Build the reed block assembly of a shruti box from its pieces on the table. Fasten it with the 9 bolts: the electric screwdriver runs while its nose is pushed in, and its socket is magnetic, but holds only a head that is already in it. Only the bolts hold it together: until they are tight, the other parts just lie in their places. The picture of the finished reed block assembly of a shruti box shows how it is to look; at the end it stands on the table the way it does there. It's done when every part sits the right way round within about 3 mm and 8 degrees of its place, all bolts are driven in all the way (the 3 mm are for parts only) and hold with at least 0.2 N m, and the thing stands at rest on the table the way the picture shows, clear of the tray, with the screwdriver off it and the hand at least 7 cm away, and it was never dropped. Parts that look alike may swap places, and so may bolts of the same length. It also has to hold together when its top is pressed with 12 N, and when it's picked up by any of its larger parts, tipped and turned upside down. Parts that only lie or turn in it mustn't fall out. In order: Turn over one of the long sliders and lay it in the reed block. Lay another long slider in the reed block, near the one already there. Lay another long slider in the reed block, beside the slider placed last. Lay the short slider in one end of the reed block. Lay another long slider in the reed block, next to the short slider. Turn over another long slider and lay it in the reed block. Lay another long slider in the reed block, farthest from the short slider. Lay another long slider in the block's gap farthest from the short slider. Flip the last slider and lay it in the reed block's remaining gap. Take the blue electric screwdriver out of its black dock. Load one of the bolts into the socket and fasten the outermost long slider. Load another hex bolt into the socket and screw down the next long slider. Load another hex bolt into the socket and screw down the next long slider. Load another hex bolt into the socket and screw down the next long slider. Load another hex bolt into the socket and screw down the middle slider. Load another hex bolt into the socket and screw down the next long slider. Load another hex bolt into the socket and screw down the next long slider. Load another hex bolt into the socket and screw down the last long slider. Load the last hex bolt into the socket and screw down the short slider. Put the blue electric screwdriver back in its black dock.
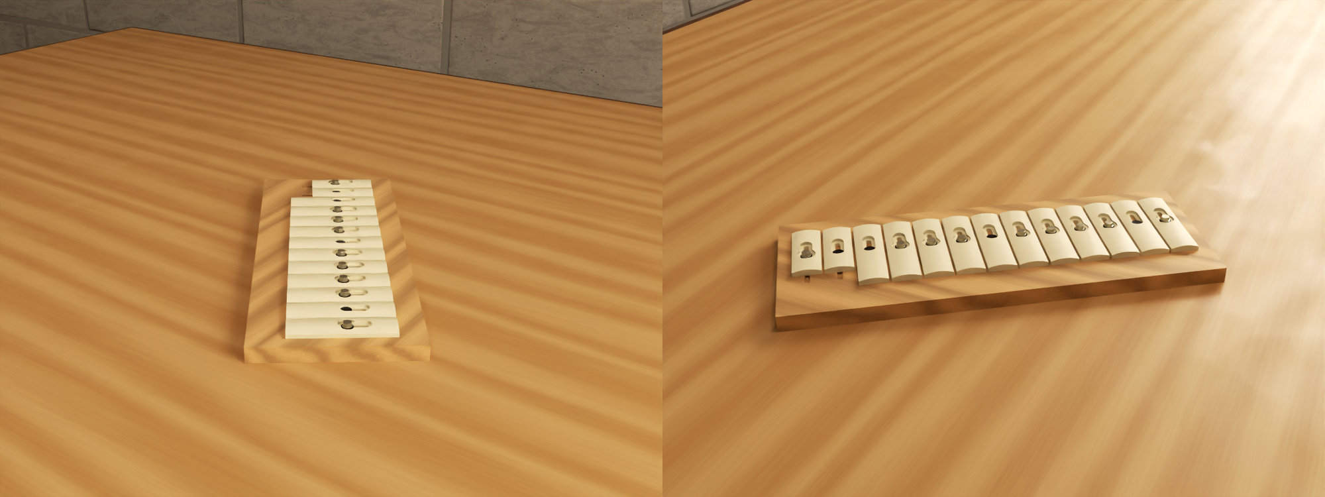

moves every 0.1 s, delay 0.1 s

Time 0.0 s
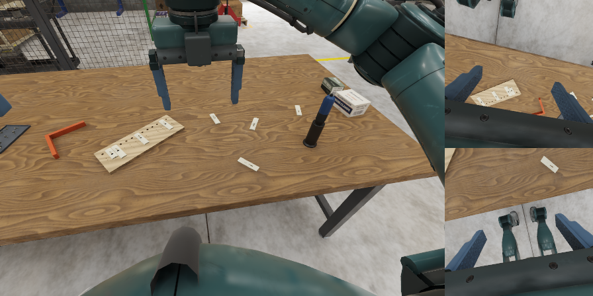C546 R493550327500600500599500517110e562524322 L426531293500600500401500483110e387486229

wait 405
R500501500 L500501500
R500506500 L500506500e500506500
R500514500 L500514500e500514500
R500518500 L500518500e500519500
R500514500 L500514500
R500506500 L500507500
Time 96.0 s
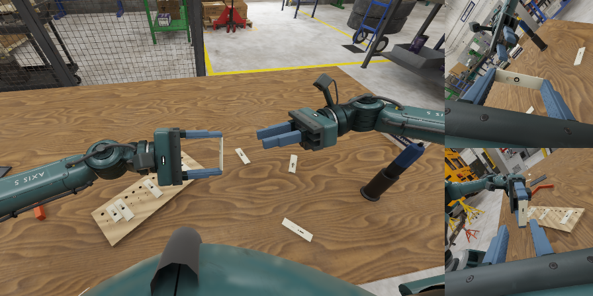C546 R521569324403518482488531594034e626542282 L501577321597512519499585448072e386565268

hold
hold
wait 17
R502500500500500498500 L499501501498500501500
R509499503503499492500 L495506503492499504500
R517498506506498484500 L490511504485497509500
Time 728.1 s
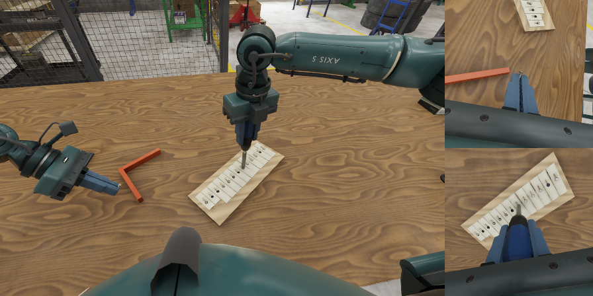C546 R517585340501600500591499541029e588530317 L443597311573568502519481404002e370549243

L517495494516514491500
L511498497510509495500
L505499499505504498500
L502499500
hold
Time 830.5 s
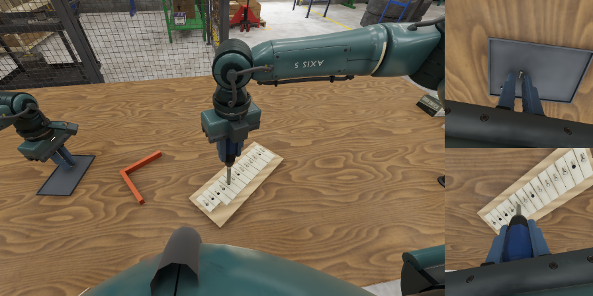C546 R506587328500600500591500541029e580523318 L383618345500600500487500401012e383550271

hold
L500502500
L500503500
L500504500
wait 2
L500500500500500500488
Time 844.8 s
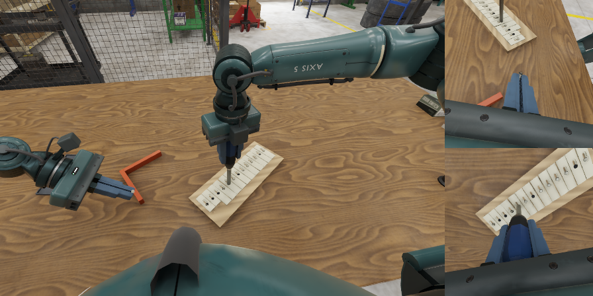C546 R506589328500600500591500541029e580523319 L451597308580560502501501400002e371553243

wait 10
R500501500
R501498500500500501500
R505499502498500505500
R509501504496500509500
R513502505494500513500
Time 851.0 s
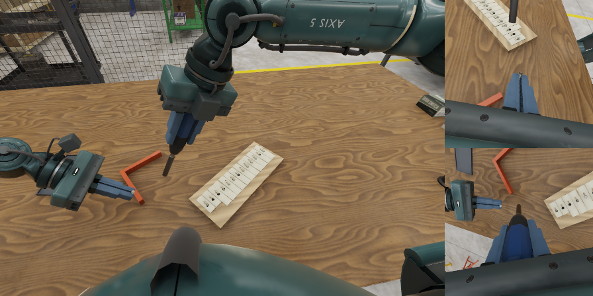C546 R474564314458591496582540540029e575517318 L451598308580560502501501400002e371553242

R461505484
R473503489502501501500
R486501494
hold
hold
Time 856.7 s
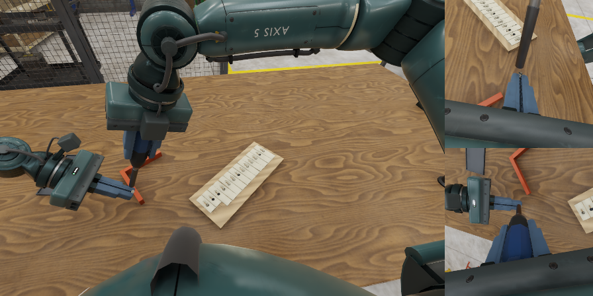C546 R464565310458591499583539540029e562515320 L451597309580560502501501400002e371553243

L499494503
L500494502
L501495500
L502496499
L502497499
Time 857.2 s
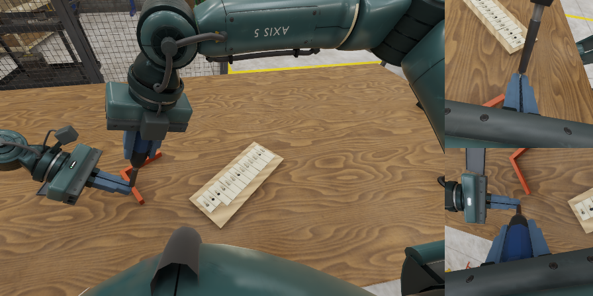C546 R464565310458591499583539540029e562515320 L451594310580560502501501400002e371552243

L500498500
R500499501501500500500 L499498502
L500499502
L502500501
L502500498
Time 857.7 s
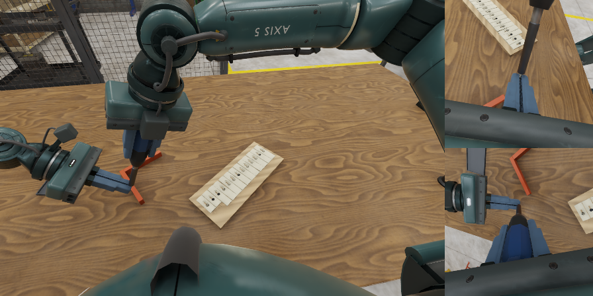C546 R464565311458591499583539541029e562515320 L451594310580560502501501400002e371552244

L500499497
L499499499
L499499501500500499500
L501500501
L503500500
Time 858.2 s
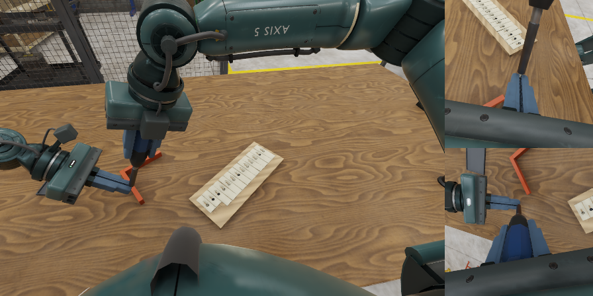C546 R464565310458591499582539541029e562515320 L451594310581559502502501400002e371552243

L502498499
L501496499
L501495500
L502495500
L502494500
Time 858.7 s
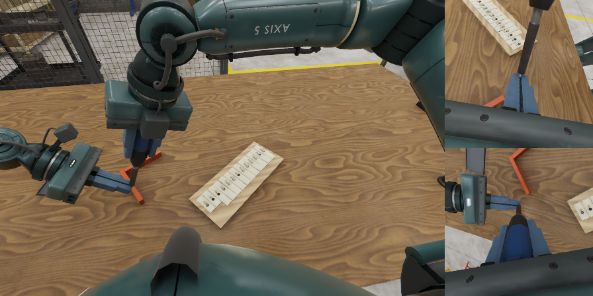C546 R464565310458591499583539541029e562514319 L451593310580560502502501400002e371552243

L502494500
L502495500
hold
L501499500
L500501500
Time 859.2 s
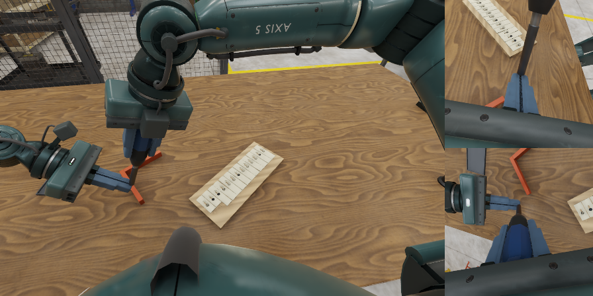C546 R464564310458591499582539541029e562514319 L451592310580560502502501400002e371552243

L500502500
L500501500
hold
hold
hold
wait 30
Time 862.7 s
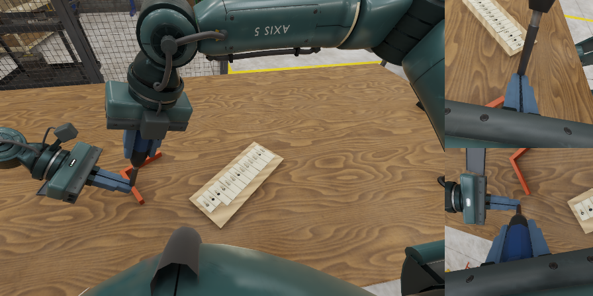C546 R464565310458591499583539541029e562515320 L451593310580559502502501400002e371552243

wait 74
L500500500500500500515
L500500500500500500507
hold
hold
R501498500 L497500499
R502495500 L490499500
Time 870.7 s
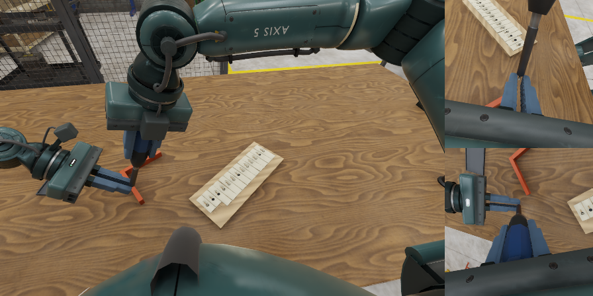C546 R464565310458591499583539541029e562515319 L451593310580559502502501400008e371552243

R511497503500500497500 L480495505500500500503
R526506508500500492500e513496497 L470489514
R538515514500500488500 L462488522499499504500e500492507
R542517516500500486500 L456494525496497511500
R543516516500500486500 L451501527495496517500
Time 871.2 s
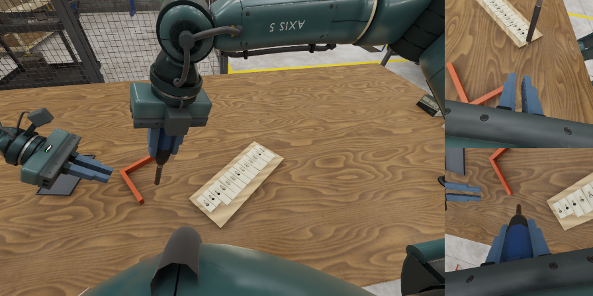C546 R480570316475597499588523541029e569513318 L431589319574567502504498400011e371549245

R543515516500500486500 L450504528494495520500
R542516516500500486500 L449504529494494521500
R540518516500500486500e511500498 L448504530495493521500
R534518514501500488500 L448506530496493521500
R522511509501500492500 L449508530496493521500
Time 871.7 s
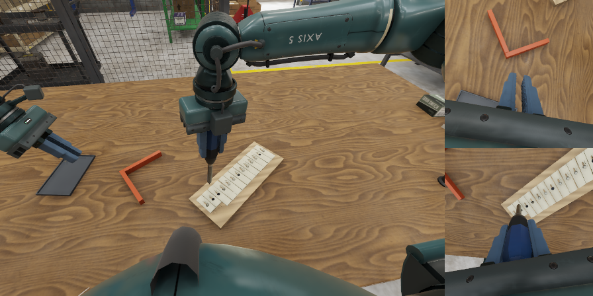C546 R500580324498600500591502541029e576515318 L404591335545589501517493402011e375545257

R511505504500500496500 L450514528497492522500
R504501502500500498500 L451522526497492522500
L453531525498492522500
L457538524499492521500
R500499500 L465536519499493519500
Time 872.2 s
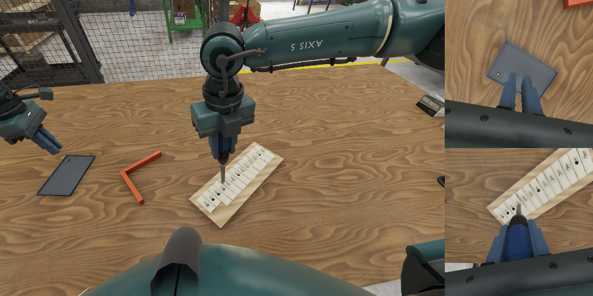C546 R502581325500600500591500541029e576515317 L380605347510600500534497406011e383545272

L478525512500496513500
L489513507501498508500
hold
L499502501500500501500
hold
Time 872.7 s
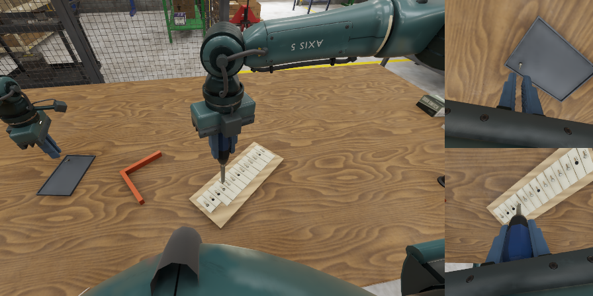C546 R502580325500600500591500541029e577515317 L375610350500600500536500407011e387547276

hold
L501500500
hold
hold
hold
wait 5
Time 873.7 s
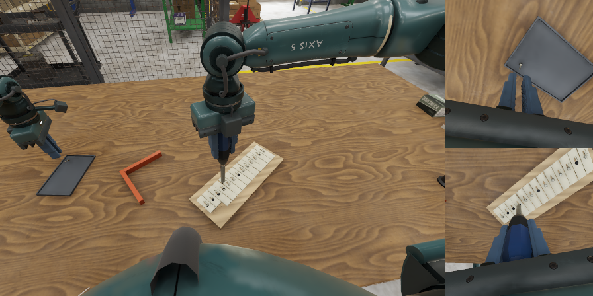C546 R502580325500600500591500541029e577515317 L375610350500600500536500407011e387547276

hold
hold
hold
hold
hold
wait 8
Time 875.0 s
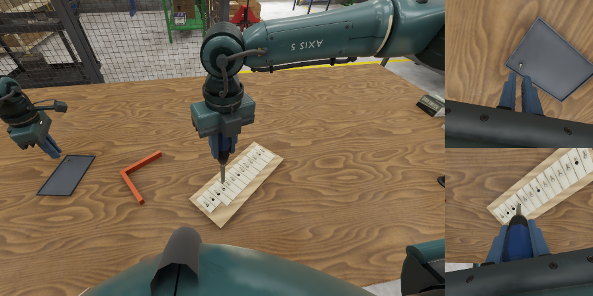C546 R502580325500600500591500541029e577515318 L375610350500600500536500407011e387547276

hold
hold
hold
hold
hold
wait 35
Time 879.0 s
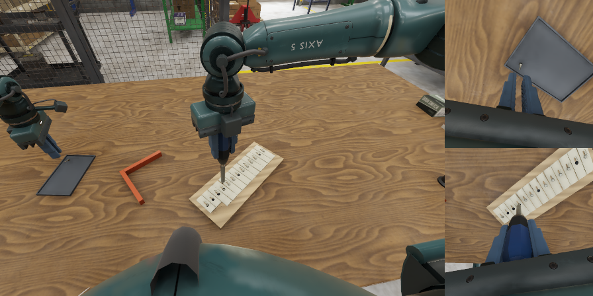C546 R502580325500600500591500541029e577515317 L375610350500600500536500407011e387547276

hold
hold
hold
hold
hold
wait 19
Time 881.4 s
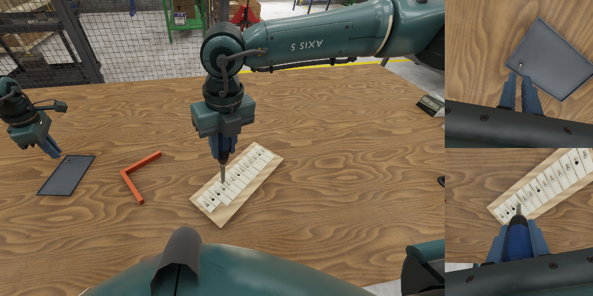C546 R502580325500600500591500541029e577515318 L375610350500600500536500407011e387547276

hold
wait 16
L500500500500500500496
R500502499 L500503500500497500500
R501505497 L500507500500494500500
R502508497 L500511499500494500500
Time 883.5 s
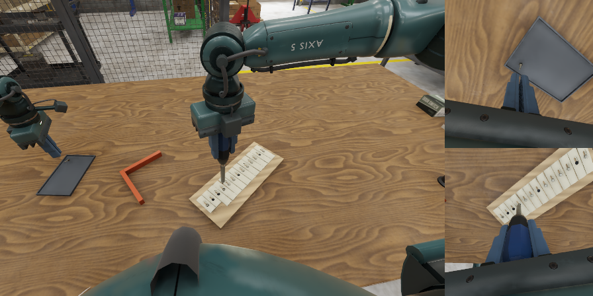C546 R502581325500600500591500541029e577516318 L375611350500600500539500408003e387548276

R501510497 L500513499500495500500
R500509498 L500512499
R500506500 L500510500
R500503501 L500507500
R499502502 L501504500
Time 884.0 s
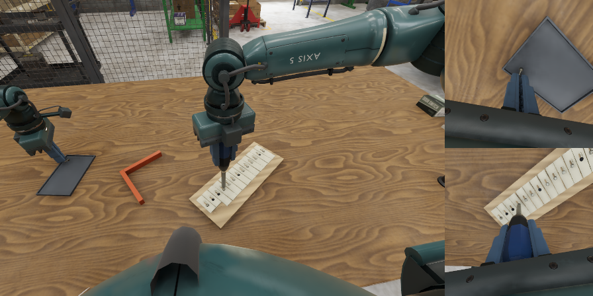C546 R503586324500600500591500541029e577518318 L375617350500600500544500410003e388550277

R499502500
R500501497
R501501498 L501500500
R503500501 L503500501
R501501502 L505500503
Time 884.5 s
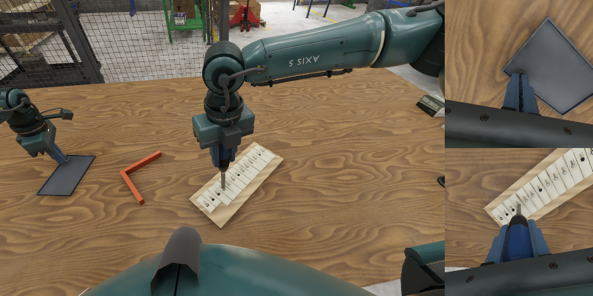C546 R503586324500600500591500541029e577518318 L376618350500600500544500410003e388550277

R498501500 L506500503
R498500499 L505500503
R501499498 L505500502
R502499500 L504500502
R500499503 L503500501
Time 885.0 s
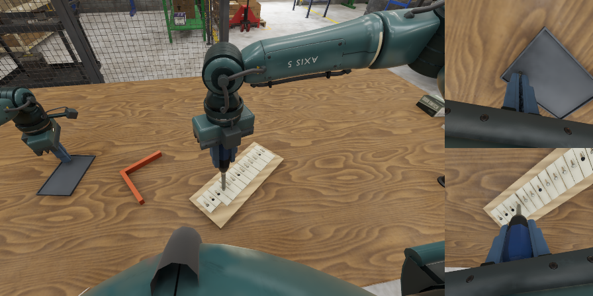C546 R503587324500600500591500541029e577518318 L379618351500600500544500410003e389550278

R498499502
R498499497
L499499500
R501500500 L498499499
R501501502
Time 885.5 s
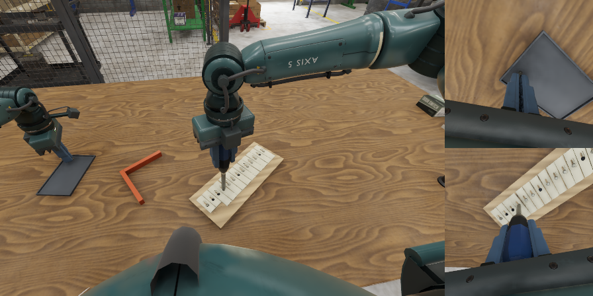C546 R503587324501600500591499541029e576518318 L379618352500600500544500410003e389550278

L499501500500500500507
R500500501 L500501500
hold
hold
hold
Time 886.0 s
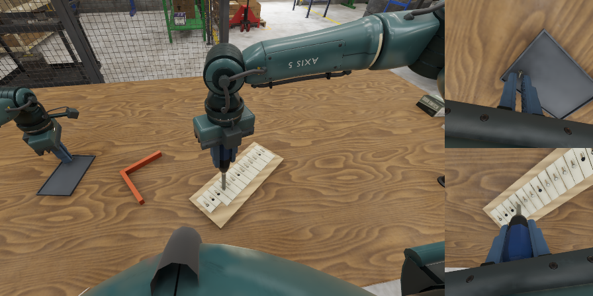C546 R503587324500600500591500541029e577519318 L379618351500600500544500410010e389550278

L500501500
L500503499
L500503499
L500502500
L500501500
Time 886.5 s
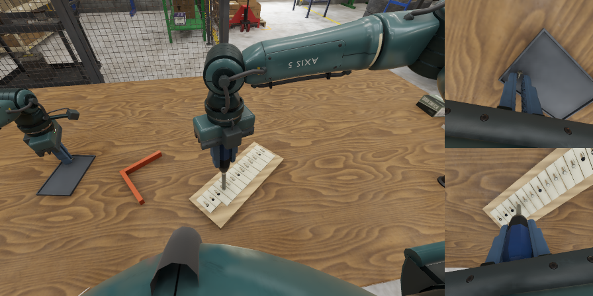C546 R503587324500600500591500541029e577519318 L379619351500600500544500410010e389551278

hold
hold
L500500500500500500491
hold
hold
hold
